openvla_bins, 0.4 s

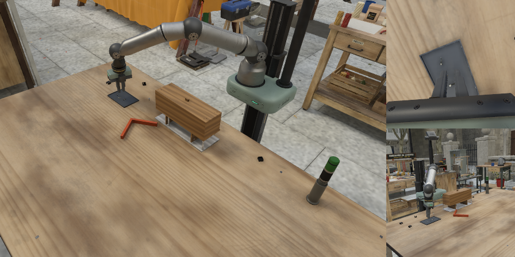R -376 -204 1469, -11 69 72, 86 -29 42, 13. Base. Camera 1620, 6 -76 -65

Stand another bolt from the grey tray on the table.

111 124 128 160 119 147 30 128 128 128
